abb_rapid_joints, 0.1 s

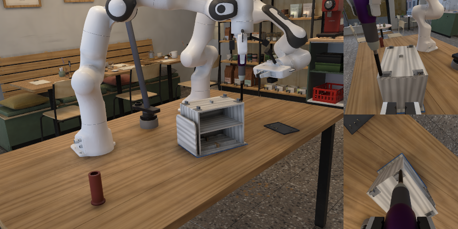R joints 48 18 -4 88 1 74 8, 531 96 1138, 0 0 -100, 58 -81 0, 36. L joints 2 16 -14 122 62 105 33, 519 256 1043, -33 -93 -18, -94 34 -4, 9. Camera 1325 -1063 1343, -70 65 -30, 69 72 -6
T_ROB_R: MoveAbsJ [47.5,17.6,-4.1,88.4,1.4,73.7,7.7], vmax, fine, tool0;
T_ROB_R: g_MoveTo 36.5;
T_ROB_L: MoveAbsJ [2.3,15.6,-14.3,121.9,61.6,104.7,32.6], vmax, fine, tool0;
T_ROB_L: g_MoveTo 9.5;

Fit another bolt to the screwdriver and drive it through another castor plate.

T_ROB_R: MoveAbsJ [48.8,17.6,-5.5,89.2,1.7,72.8,7.5], vmax, fine, tool0;
T_ROB_R: g_MoveTo 26.7;
T_ROB_L: MoveAbsJ [1.0,16.8,-15.0,118.8,56.9,102.7,20.1], vmax, fine, tool0;
T_ROB_L: g_MoveTo 12.5;
